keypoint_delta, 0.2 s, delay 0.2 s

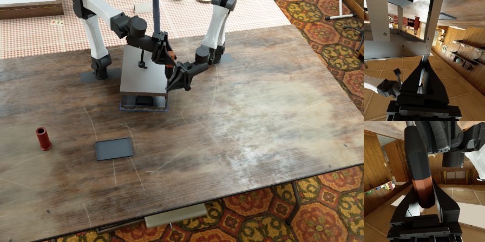R 57 1005 1117, 97 24 -9, 9 2 100, 36. L 48 1168 1117, -83 10 -55, 55 -2 -83, 10. Camera 2071, 7 78 63, 100 -9 0

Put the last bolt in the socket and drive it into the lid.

R498502492502501512500497492 L497500502503503499508502489
